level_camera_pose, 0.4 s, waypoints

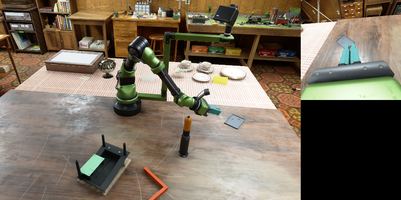R 355 628 868, 90 41 15, 16 0 -99, 7. Camera 1515, 1 55 84, 100 -2 0
R589657467590541515516500401007

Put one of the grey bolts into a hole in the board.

R553649452584549524528501404008
